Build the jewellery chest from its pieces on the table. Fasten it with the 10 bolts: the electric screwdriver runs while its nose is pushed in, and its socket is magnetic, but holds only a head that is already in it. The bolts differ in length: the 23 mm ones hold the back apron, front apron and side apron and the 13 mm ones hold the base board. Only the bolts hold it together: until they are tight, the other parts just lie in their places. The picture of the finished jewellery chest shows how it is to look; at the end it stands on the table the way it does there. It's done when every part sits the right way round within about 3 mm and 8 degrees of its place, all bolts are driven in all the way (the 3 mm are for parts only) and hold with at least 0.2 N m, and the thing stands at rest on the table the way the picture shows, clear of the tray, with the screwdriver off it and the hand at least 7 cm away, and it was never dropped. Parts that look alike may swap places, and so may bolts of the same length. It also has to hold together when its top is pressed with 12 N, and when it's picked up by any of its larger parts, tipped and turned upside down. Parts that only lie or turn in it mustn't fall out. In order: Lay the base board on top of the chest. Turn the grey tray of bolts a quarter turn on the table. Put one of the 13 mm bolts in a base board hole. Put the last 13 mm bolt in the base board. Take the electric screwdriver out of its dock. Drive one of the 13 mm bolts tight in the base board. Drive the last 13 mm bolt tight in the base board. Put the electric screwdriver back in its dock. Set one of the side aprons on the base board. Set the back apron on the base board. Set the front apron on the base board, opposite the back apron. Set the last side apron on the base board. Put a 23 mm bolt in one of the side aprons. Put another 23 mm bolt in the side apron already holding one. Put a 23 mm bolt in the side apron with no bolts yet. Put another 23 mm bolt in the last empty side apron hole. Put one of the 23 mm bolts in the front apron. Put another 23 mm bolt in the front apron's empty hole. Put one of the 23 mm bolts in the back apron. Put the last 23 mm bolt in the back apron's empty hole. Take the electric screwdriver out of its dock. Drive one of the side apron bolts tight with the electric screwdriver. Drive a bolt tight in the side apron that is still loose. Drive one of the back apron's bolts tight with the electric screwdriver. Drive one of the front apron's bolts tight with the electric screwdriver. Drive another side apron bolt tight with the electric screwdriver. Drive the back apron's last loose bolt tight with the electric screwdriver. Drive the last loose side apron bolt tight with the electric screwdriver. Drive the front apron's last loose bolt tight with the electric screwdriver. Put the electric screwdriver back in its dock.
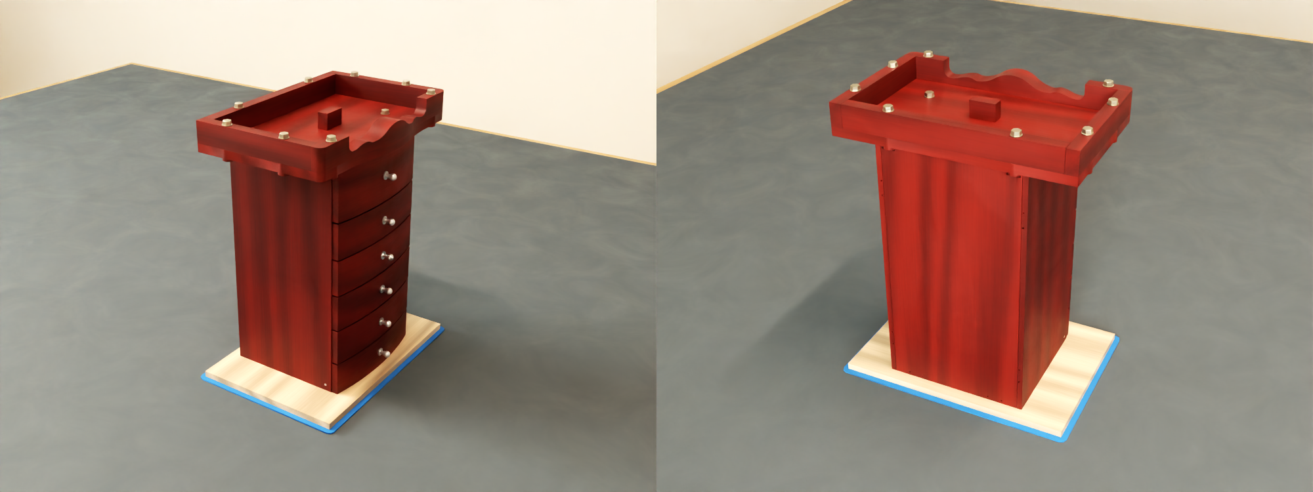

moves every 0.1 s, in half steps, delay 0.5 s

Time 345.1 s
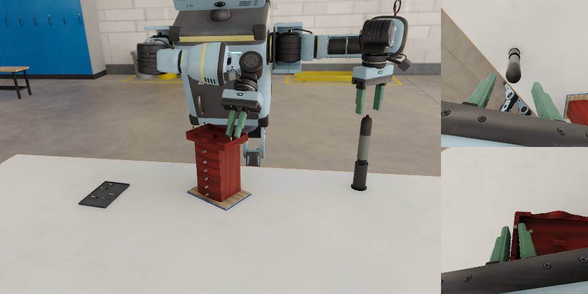C523 R503589482471577443411500545015e444541532 L603580500500600500412500452062e641543565

R492466506500502494500
R475470510501506487500
R450484511500512479500
R427498512500516467504
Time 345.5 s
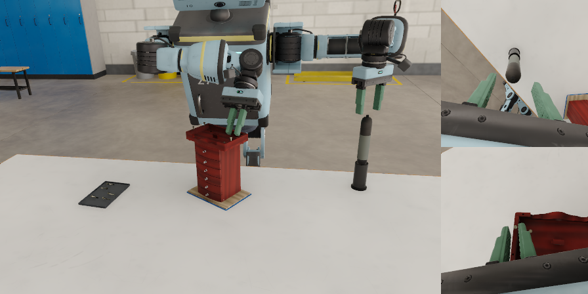C523 R503587483471577442411500545015e444540532 L603580500500600500412500452062e641543565

R412512515504520460500
R407520516505522459500
R410528516505524459500
R410532516506524457500
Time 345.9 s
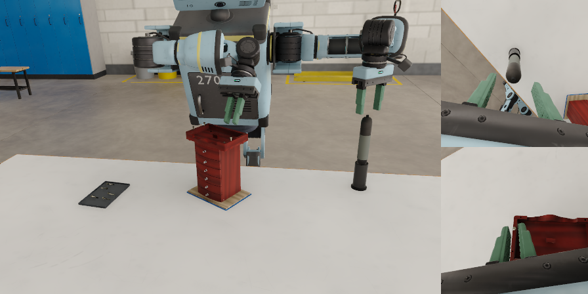C523 R501579485474578443412504546015e440536532 L603580500500600500412500452062e641543565

R413534516508524459500
R416536516509524460500
R419538516511524461500
R420542517514524461500
